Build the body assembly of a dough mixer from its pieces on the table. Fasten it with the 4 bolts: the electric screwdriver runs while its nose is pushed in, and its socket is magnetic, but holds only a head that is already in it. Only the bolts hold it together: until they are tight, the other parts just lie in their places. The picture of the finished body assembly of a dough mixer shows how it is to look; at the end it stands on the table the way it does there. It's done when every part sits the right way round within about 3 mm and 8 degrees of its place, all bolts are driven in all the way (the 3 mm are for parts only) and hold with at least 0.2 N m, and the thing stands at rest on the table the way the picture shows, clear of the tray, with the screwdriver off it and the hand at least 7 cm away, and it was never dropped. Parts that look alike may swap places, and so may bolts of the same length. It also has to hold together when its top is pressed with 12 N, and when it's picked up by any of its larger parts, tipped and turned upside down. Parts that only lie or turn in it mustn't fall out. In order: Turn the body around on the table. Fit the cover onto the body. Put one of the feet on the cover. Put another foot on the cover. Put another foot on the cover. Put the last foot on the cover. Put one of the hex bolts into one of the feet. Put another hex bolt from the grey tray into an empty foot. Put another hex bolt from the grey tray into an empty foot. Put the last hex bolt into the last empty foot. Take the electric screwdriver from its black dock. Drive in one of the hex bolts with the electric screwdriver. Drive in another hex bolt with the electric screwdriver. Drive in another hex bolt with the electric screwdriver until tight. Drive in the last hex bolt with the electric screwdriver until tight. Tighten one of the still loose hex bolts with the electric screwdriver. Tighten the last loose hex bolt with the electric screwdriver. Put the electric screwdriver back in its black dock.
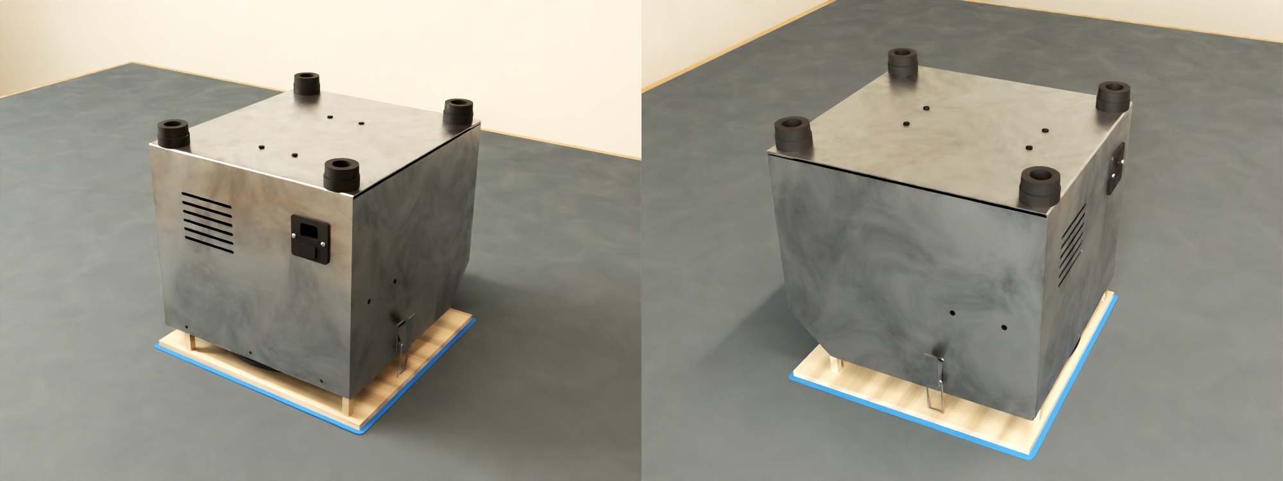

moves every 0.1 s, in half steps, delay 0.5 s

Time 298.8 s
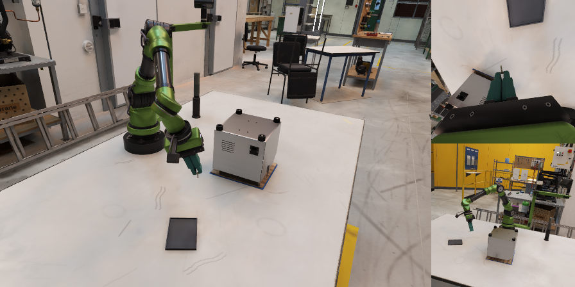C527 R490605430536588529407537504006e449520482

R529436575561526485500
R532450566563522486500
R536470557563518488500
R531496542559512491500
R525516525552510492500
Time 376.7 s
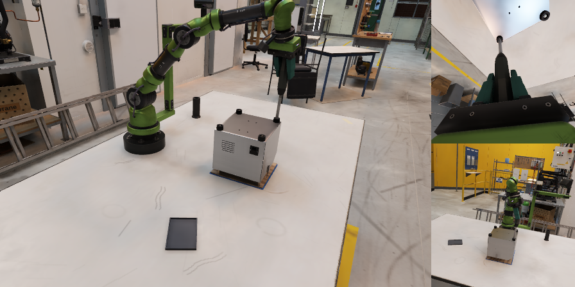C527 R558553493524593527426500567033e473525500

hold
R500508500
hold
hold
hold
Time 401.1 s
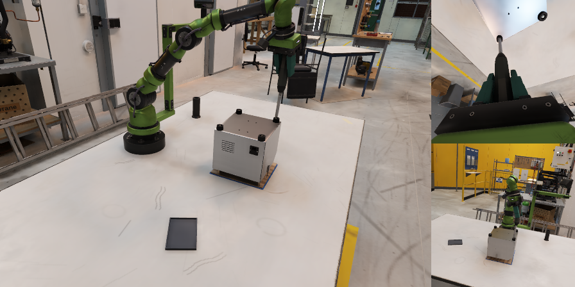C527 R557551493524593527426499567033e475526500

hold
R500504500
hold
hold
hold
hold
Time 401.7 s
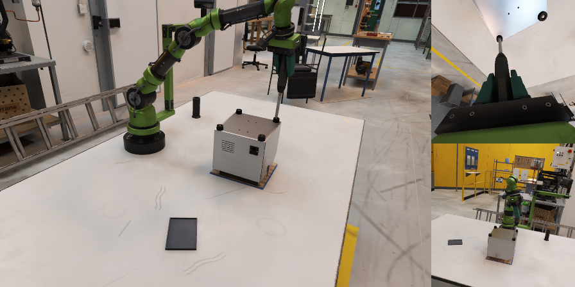C527 R557551493524593527426500567033e474525500

R501502498
R501498498
R501496498
R501496498
hold
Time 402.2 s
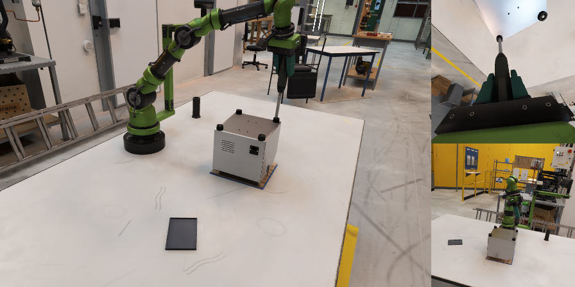C527 R557551493524593527426500567033e474525500

hold
R500500500
R500502500
hold
R500502500
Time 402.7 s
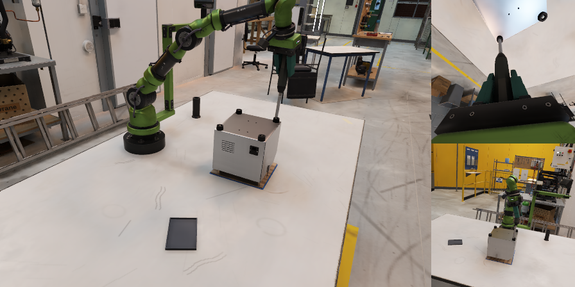C527 R557551493524593527426500567033e475526500

hold
hold
R500504500
hold
hold
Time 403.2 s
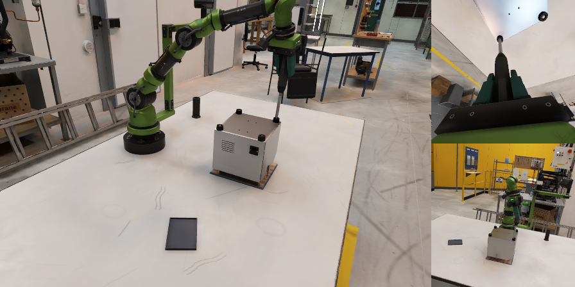C527 R557551493524593527426500567033e475526500

R500502500
R499498502
R501494503
hold
hold
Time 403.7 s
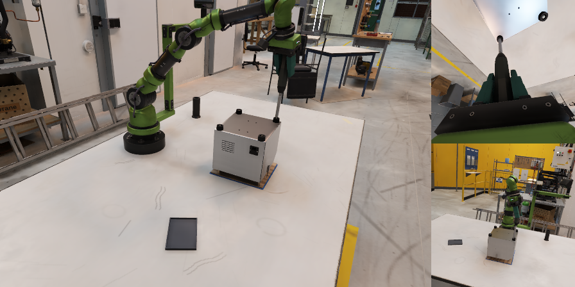C527 R557551493524593527426500567033e475526500

R500500500
R500502500
hold
R497500501
R497502501
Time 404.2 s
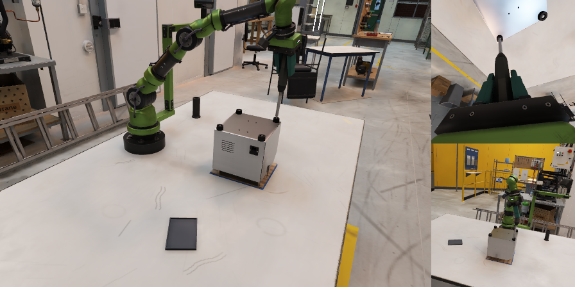C527 R557550493524593527426500567033e475527500

R500502500
hold
hold
hold
hold
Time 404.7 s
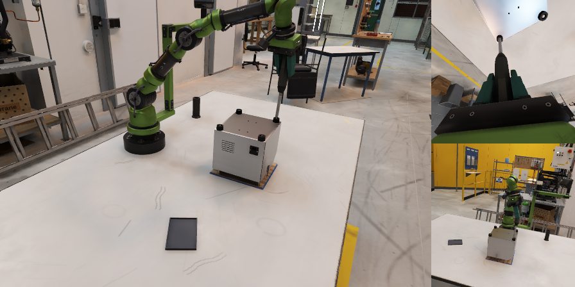C527 R557551493524593527426500567033e474526500

hold
hold
hold
hold
hold
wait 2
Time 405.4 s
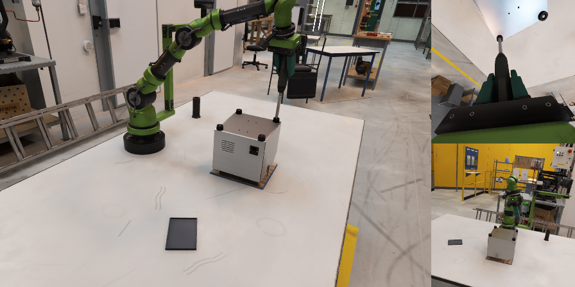C527 R557551493524593527426500567033e475526500

hold
hold
hold
hold
hold
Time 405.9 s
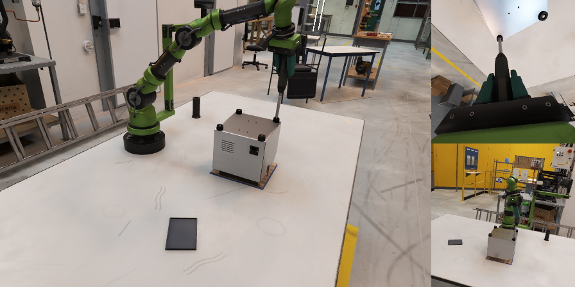C527 R557551493524593527426500567033e475526500

hold
hold
hold
hold
hold
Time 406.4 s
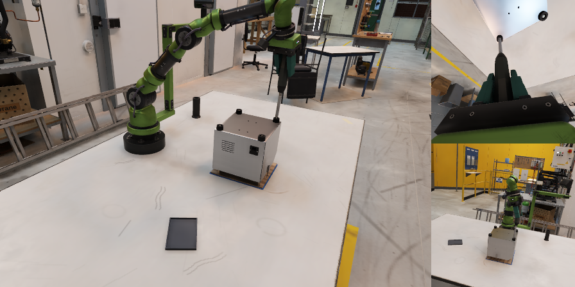C527 R557551493524593527426500567033e475526500

hold
hold
hold
hold
hold
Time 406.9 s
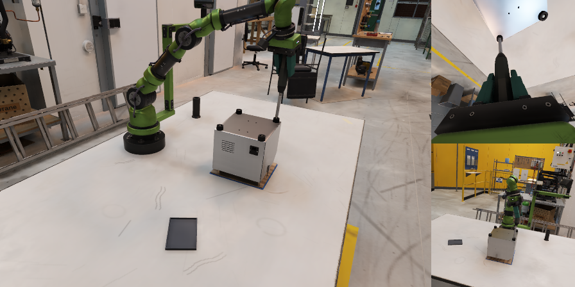C527 R557551493524593527426500567033e475526500

hold
hold
hold
hold
hold
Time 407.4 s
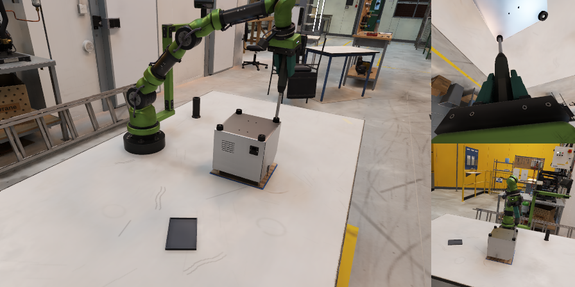C527 R557551493524593527426500567033e475526500

hold
hold
hold
hold
hold
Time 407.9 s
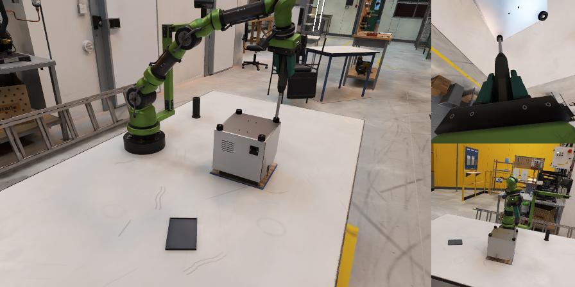C527 R557551493524593527426500567033e475526500

hold
hold
hold
hold
hold
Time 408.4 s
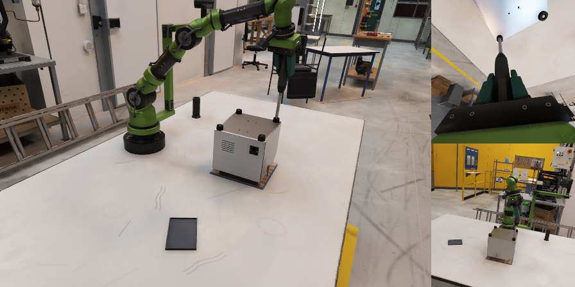C527 R557551493524593527426500567033e475526500

hold
hold
hold
hold
hold
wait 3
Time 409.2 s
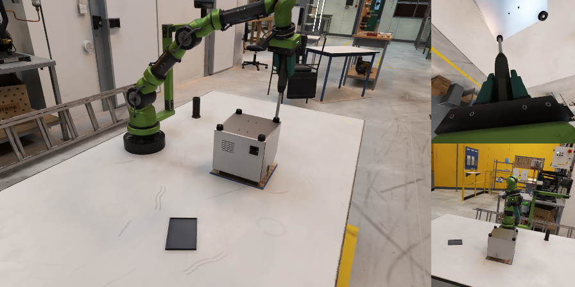C527 R557551493524593527426500567033e475526500

hold
hold
hold
hold
hold
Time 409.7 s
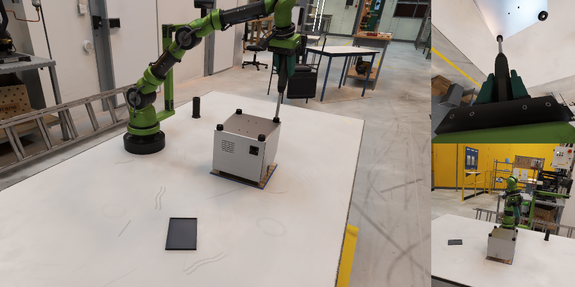C527 R557551493524593527426500567033e475526500

hold
hold
hold
hold
hold
hold
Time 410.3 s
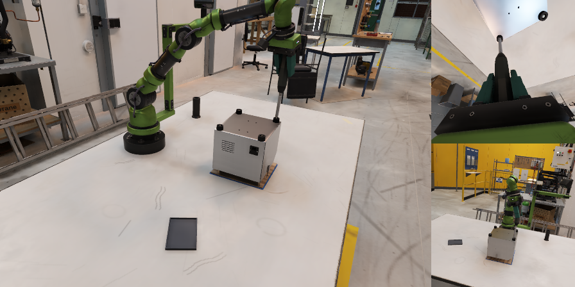C527 R557551493524593527426500567033e475526500

hold
hold
hold
hold
hold
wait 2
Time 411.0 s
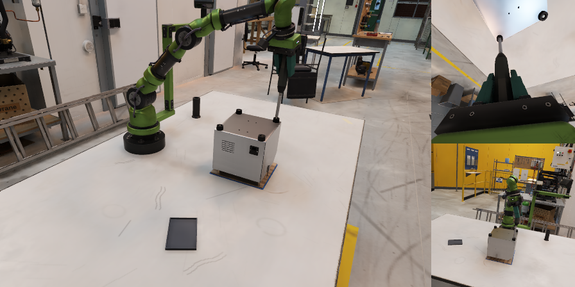C527 R557551493524593527426500567033e475526500

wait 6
R500494500
R496484499
R488468493498498499500
R475460482497496501500
R457462466495494502500
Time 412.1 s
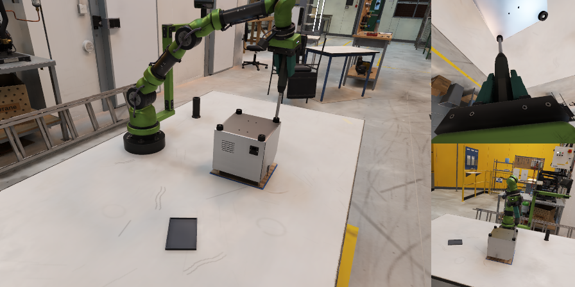C527 R557551493524593527426500567033e475526500

R445472453492492503500
R437484448492492503500
R434496444492492505500e443466487
R432504444492492505500
R434510442494492504500
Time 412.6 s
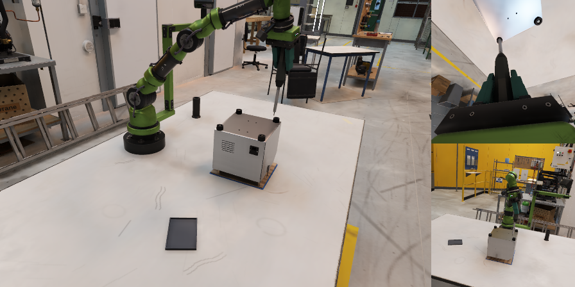C527 R554545490522594526424500565033e476528499

R437518441494492504500
R441526441493492506500
R445536442492492505500
R451544445494492504500
R456552447494492504500
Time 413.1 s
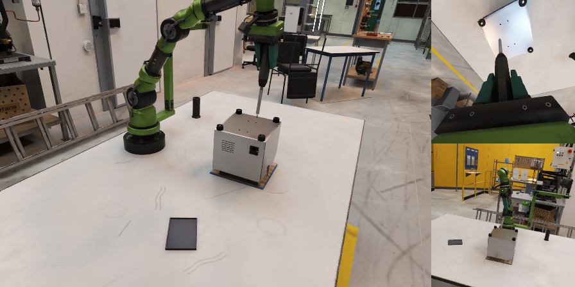C527 R536543476517596521420502560033e464520495

R462560449494494504500
R470566454494494504500
R477570459494494504500
R485574466496494505500
R492578471496494505500
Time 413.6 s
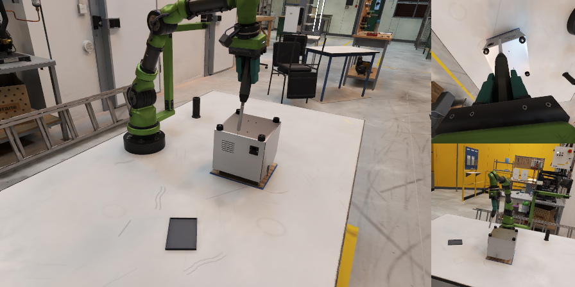C527 R522552460512598516415502553033e454515496

R500580477495494502500
R506580483495494502500e511512483
R513578494497496503500
R518570505497496503500
R520554514497496503500
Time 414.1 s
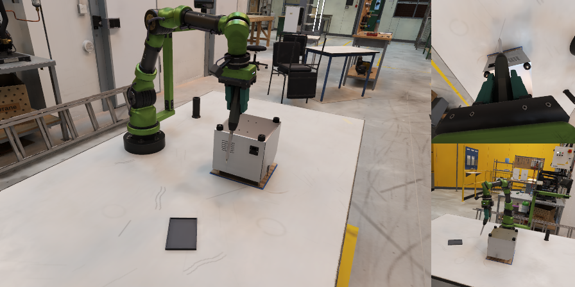C527 R515572449508599512412501548033e452515494

R520538516
R514520514
R509508510
R504500506499498502500
hold
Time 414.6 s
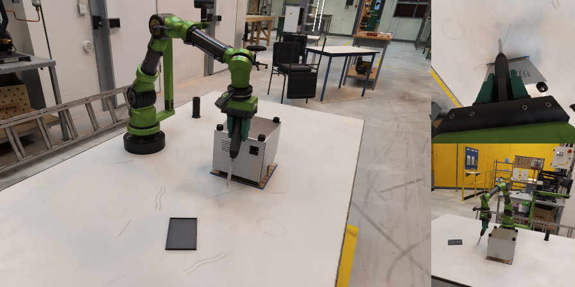C527 R519594448504600509410500543033e457519490

hold
hold
hold
hold
hold
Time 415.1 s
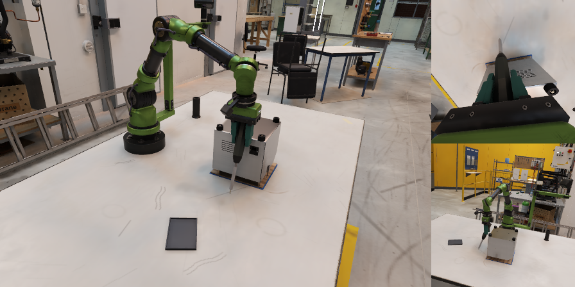C527 R521597450503600508409499543033e459519491

hold
hold
hold
hold
hold
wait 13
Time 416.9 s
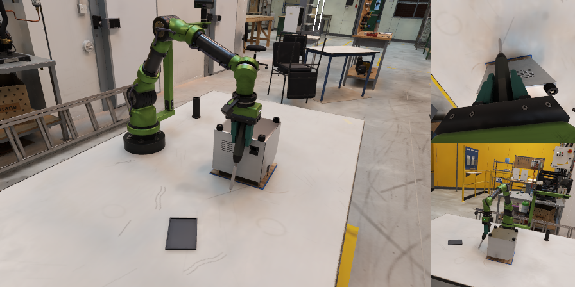C527 R521597450503600508409500543033e459519491

hold
hold
hold
hold
hold
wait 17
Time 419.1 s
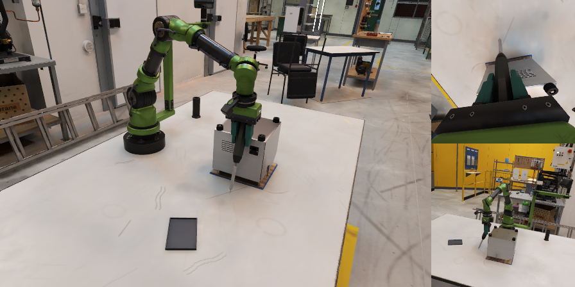C527 R521597450503600508409500543033e459519491

hold
hold
hold
hold
hold
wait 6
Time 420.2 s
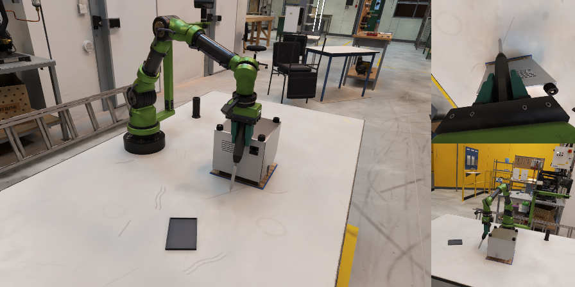C527 R521597450503600508409500543033e459519491

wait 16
R500498504
R503498508
R506498511
R506498513
R505498510
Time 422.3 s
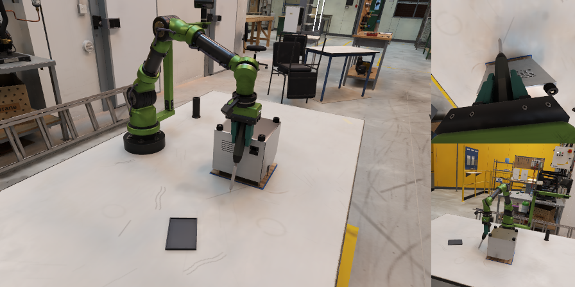C527 R521597450503600508409500543033e459519491

R502498505
R501496503
R500496504
hold
R501496503
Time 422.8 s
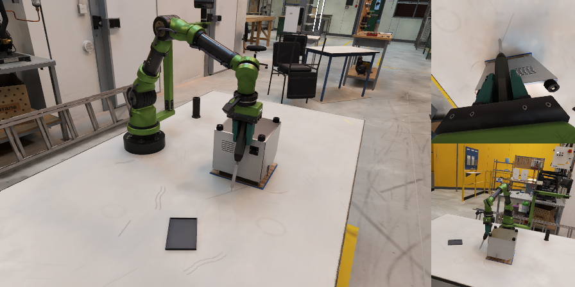C527 R522597453503600508409500542033e459519492

hold
R503496503
hold
R503496503
hold
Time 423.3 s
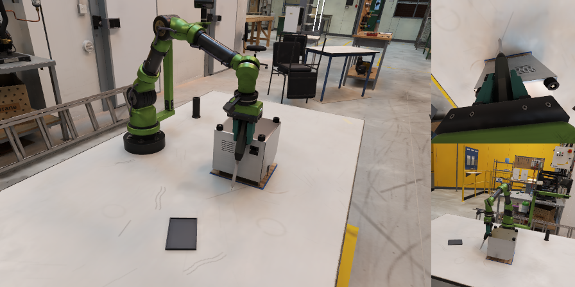C527 R523597453503600508410500543033e459519492

R503496503
R503496503501500498500
hold
hold
hold
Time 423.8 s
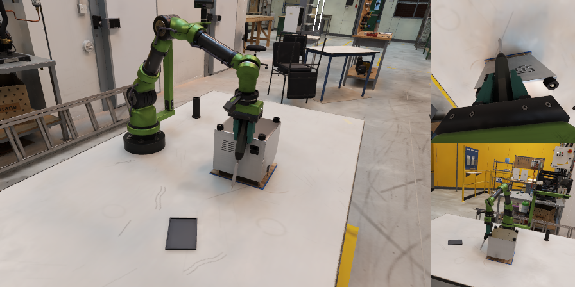C527 R523596454503600508410499543033e459519492

hold
hold
hold
hold
hold
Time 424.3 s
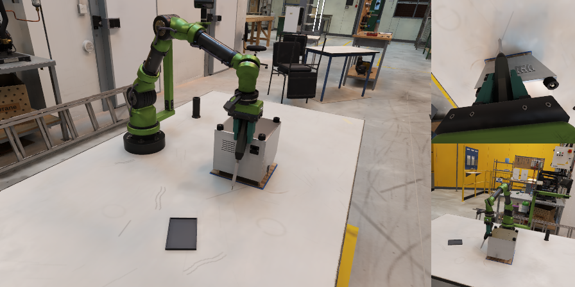C527 R523596454503600508410500543033e459519493

hold
hold
hold
hold
hold
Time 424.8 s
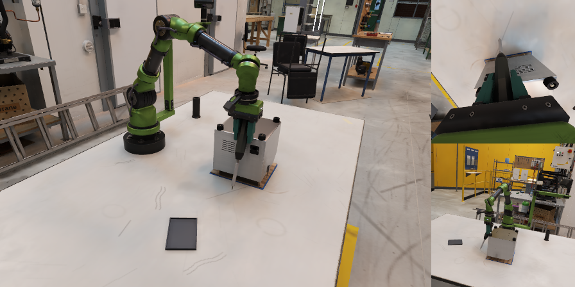C527 R523596454504600508410500543033e459519493

hold
hold
hold
hold
hold
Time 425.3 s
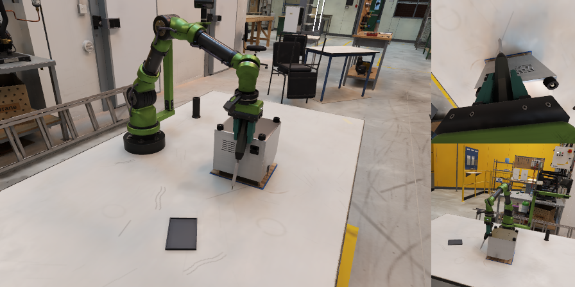C527 R523596454504600508410500543033e459519493

hold
hold
hold
hold
hold
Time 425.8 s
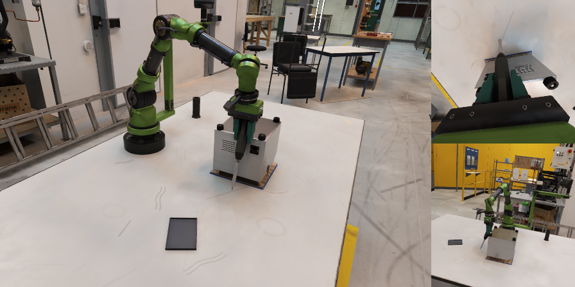C527 R523596454504600508410500543033e459519493

hold
hold
hold
hold
hold
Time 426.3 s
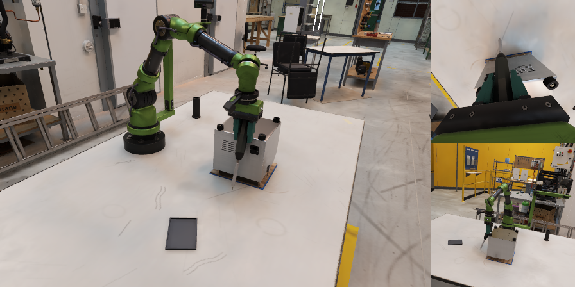C527 R523596454504600508410500543033e459519493

hold
hold
hold
hold
hold
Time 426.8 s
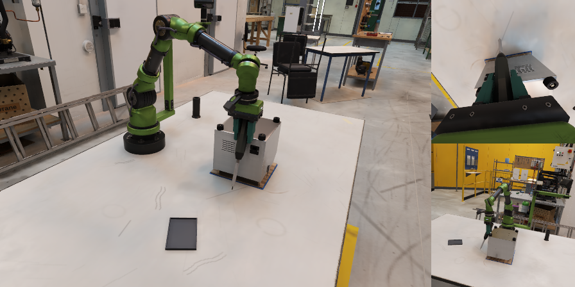C527 R523596454504600508410500543033e459519493

hold
hold
hold
hold
hold
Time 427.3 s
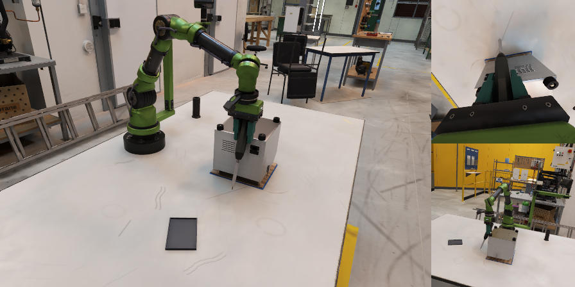C527 R523596454504600508410500543033e459519493

hold
hold
hold
hold
R503498503
hold
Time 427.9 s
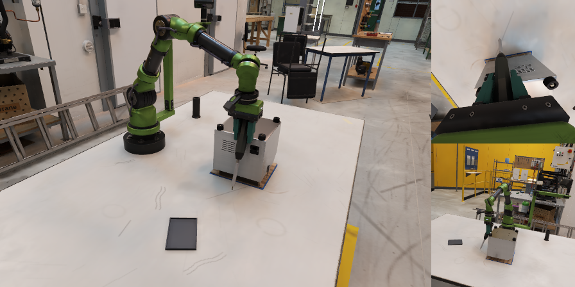C527 R523596454504600508410500543033e459519493

R505496504
hold
hold
hold
hold
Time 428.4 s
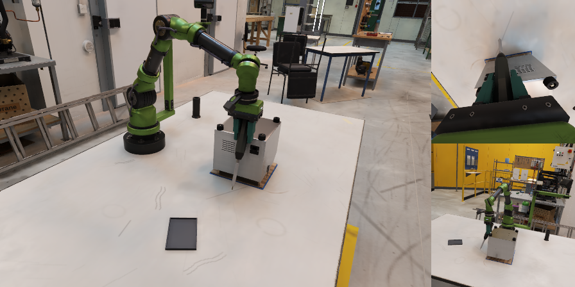C527 R523596454504600508410500543033e459519493

hold
hold
hold
hold
hold
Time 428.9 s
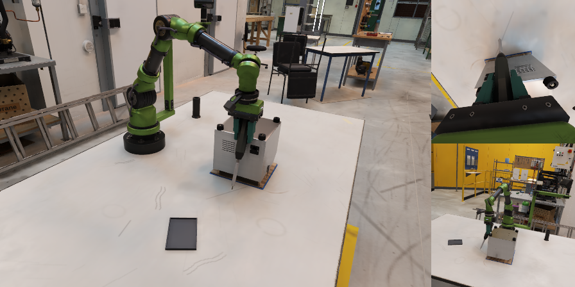C527 R523596454503600508410500543033e459519493

hold
hold
hold
hold
hold
hold
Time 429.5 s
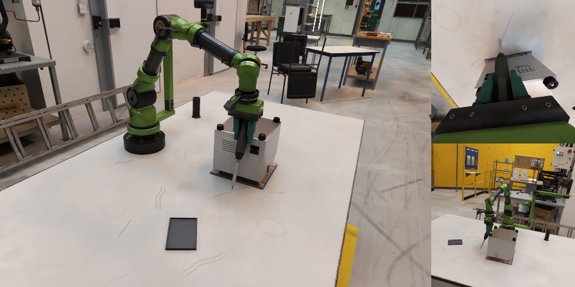C527 R523596454503600508410500543033e459519493

hold
hold
hold
hold
hold
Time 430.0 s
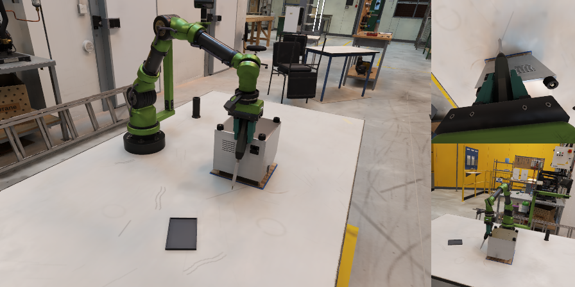C527 R523596454503600508410500543033e459519493

hold
hold
hold
hold
hold
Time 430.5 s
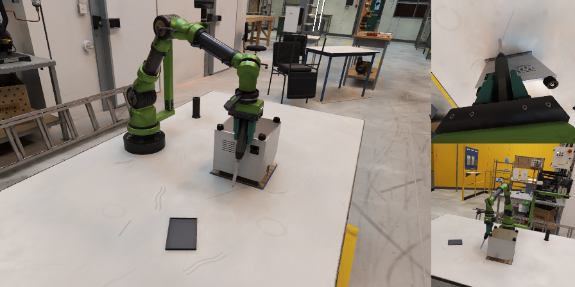C527 R523596454503600508410500543033e459519493

hold
hold
hold
hold
hold
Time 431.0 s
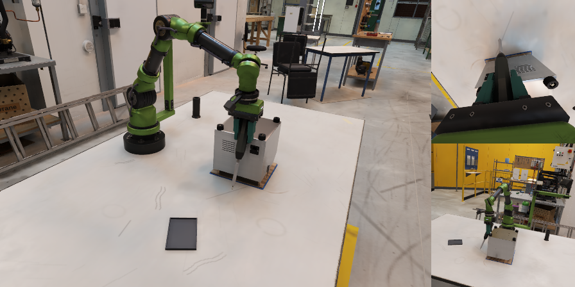C527 R523596454503600508410500543033e459519493

hold
hold
hold
hold
hold
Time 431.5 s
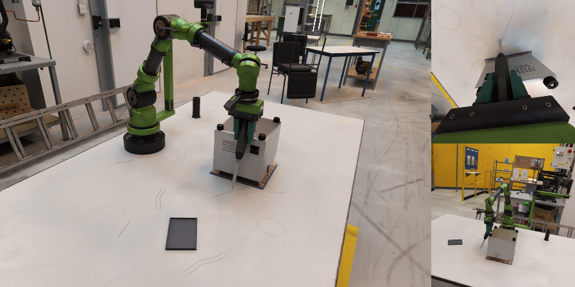C527 R523596454503600508410500543033e459519493

hold
hold
hold
hold
hold
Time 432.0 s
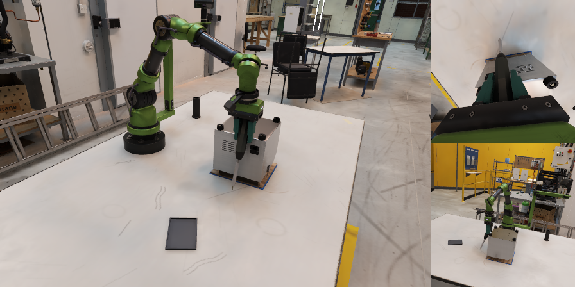C527 R523596454503600508410500543033e459519493

hold
hold
hold
hold
hold
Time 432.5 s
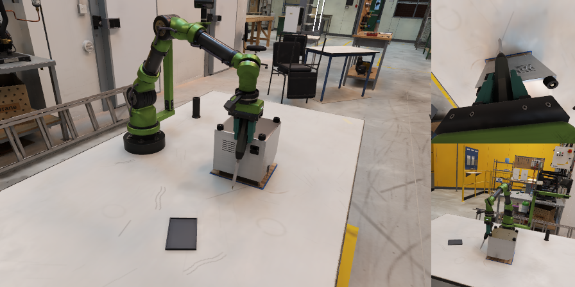C527 R523596454503600508410500543033e459519493

hold
hold
hold
hold
hold
